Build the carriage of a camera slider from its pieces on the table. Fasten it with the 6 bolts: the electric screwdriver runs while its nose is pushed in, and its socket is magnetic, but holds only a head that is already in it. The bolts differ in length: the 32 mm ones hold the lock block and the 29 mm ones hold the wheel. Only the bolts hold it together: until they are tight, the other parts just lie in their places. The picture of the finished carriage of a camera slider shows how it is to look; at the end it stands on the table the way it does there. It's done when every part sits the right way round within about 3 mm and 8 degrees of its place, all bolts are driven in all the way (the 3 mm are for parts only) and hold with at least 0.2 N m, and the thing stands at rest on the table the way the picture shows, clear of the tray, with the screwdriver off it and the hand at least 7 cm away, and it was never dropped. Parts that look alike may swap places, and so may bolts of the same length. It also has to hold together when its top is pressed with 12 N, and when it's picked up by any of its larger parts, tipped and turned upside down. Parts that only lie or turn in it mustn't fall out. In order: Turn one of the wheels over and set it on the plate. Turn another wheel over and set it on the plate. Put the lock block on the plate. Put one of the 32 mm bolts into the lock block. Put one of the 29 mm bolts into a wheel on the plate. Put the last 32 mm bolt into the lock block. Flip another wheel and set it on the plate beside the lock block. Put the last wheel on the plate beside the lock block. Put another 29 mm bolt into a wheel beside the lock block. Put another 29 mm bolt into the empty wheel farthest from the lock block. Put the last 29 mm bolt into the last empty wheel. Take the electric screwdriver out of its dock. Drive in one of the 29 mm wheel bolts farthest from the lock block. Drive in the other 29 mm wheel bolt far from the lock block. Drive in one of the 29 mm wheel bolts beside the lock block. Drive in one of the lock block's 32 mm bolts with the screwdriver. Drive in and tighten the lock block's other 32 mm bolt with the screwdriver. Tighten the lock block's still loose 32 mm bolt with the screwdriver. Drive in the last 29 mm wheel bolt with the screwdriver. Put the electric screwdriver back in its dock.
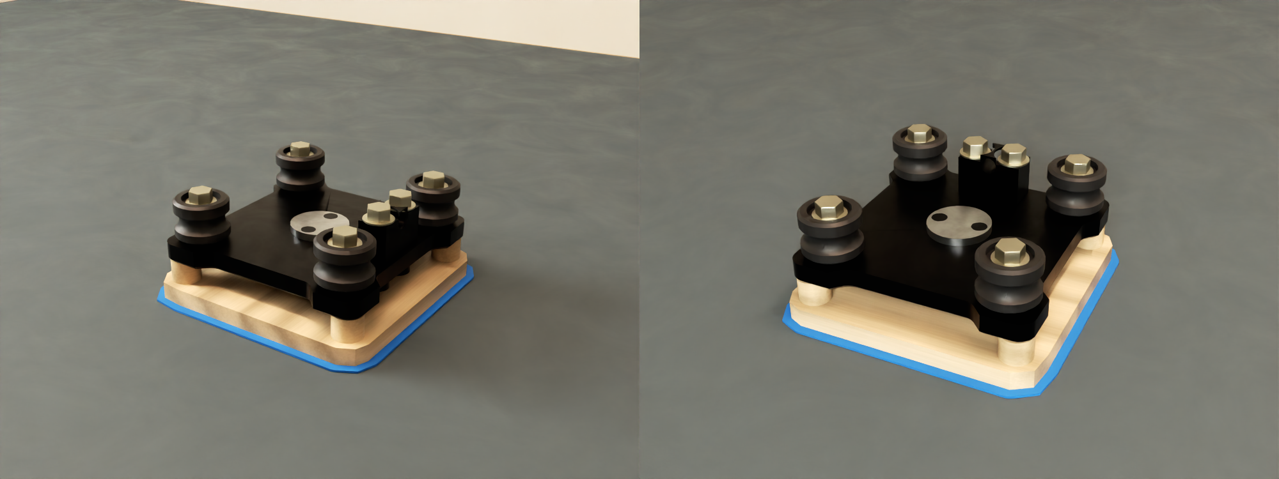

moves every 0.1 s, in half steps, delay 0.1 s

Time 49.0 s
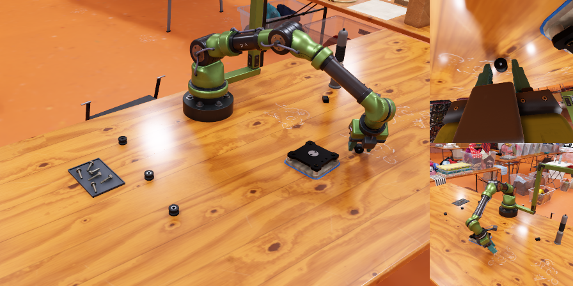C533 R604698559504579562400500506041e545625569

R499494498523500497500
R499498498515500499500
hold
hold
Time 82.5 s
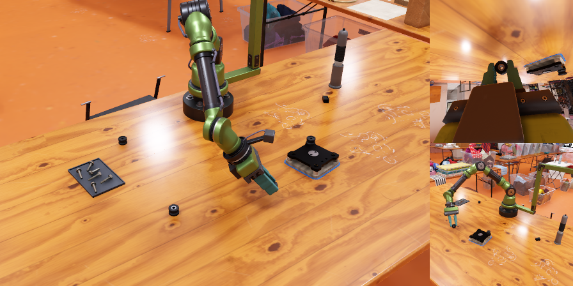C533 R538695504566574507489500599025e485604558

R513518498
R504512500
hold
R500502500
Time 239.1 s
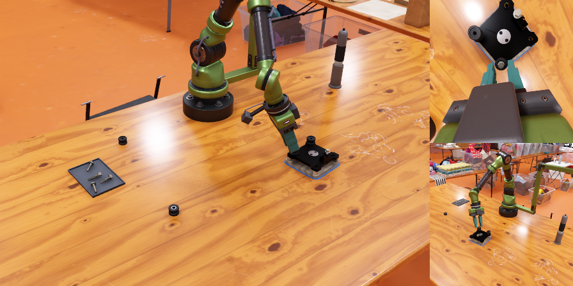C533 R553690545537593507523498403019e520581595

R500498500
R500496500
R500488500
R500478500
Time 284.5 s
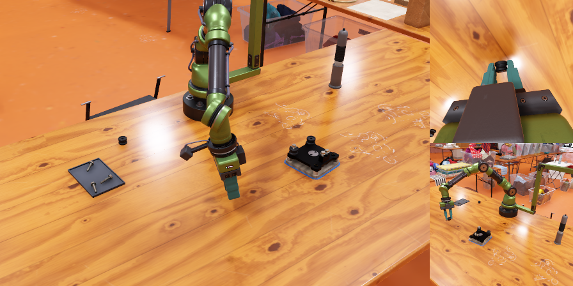C533 R513693497525597505520500402025e498599562

R547504509507506465500
R545504509507506465500
R544504507505506466500
R546506506505506466500e480516488
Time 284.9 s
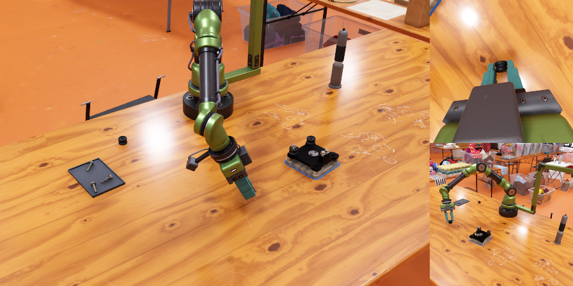C533 R523693499550586507515500401025e492601560

R544508507505506466500
R539512507505506470500
R529514503502504477500
R517516503502502486500
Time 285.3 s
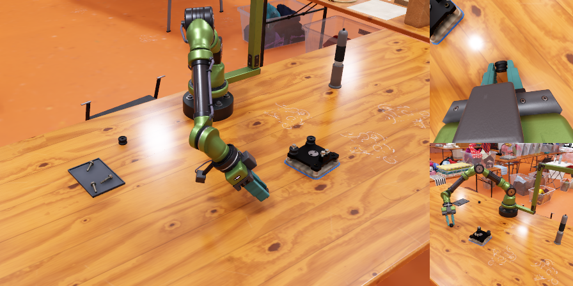C533 R531696500568573508512500401025e487606557

R510516502501502493500
R504510500
R500506500
hold
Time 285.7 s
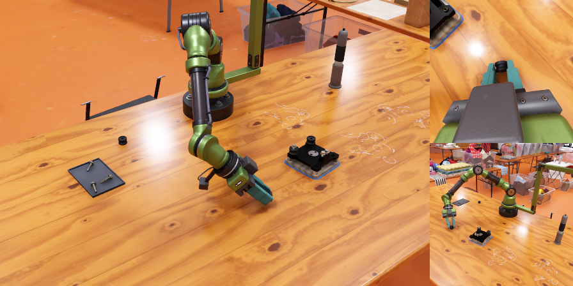C533 R533698500570571507511500401025e486608555

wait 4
R500502500
R500506500
R500510500
R500510500
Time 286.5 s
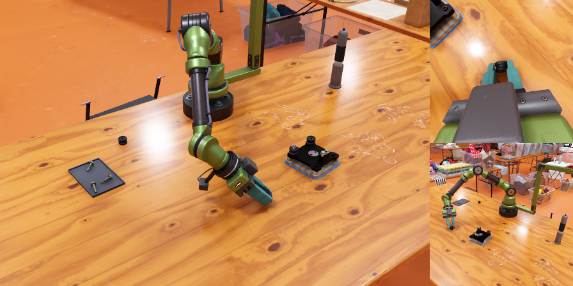C533 R533699500570571507511500401025e486609555

R500508500
R500500500
hold
hold
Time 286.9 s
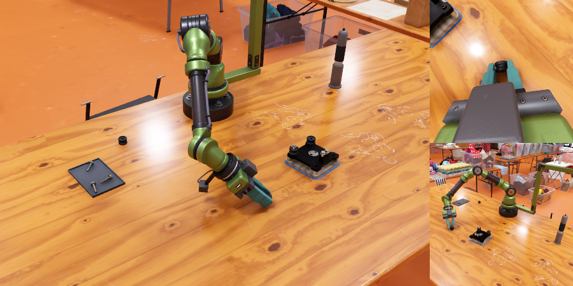C533 R532700500570571507511500401025e486609555

hold
hold
hold
hold
R500500500500500500516
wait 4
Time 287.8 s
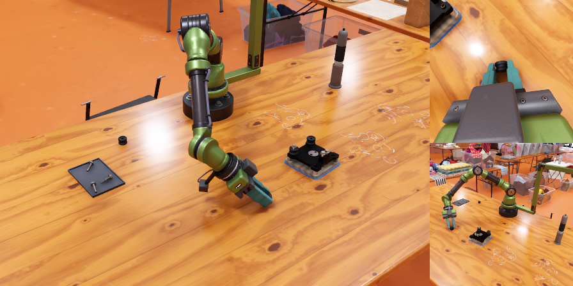C533 R533700500570571507511500401041e486609555

hold
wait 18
R500500500500500504500
R500502500500500513500
R501504502498500523500
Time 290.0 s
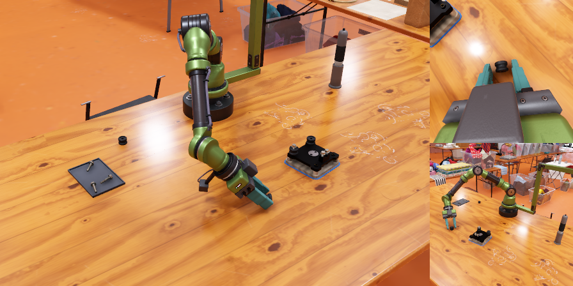C533 R533700500568573507511500401041e488608555

R501504502496500531500
R502502499495500534500
R502502499496498536500
R500502500497498538500
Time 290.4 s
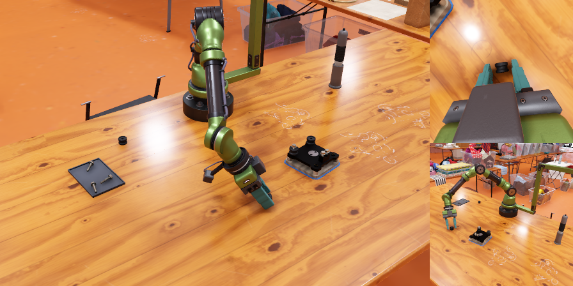C533 R533701500546588505511500401041e499603559

R499500498497500538500
R499500498495500539500
R500502500495500539500
R498500501497500538500
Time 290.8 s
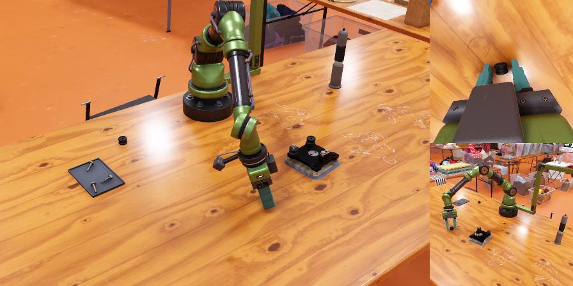C533 R533701500523597502511500401041e512601563

R498498501497500538500
R500498500497500538500
R500498500497500538500
R500498500497500538500
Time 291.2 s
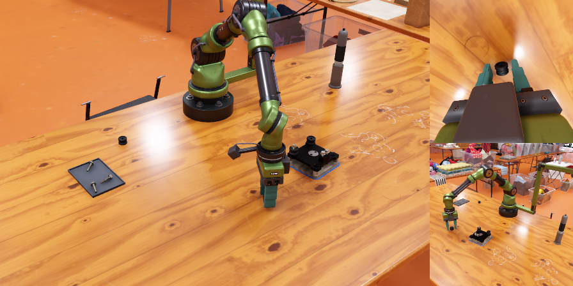C533 R533700500491600500511501401041e524604566

R500498500495500539500
R500496500495500539504
R500494500497500538500
R500494500497500538500
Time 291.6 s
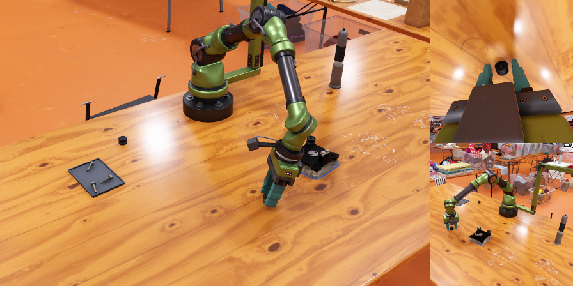C533 R533700500466594497511501401041e536611569

R501494502497500538500
R501492502497500538497
R500492500496500536500
R500494500496498531500
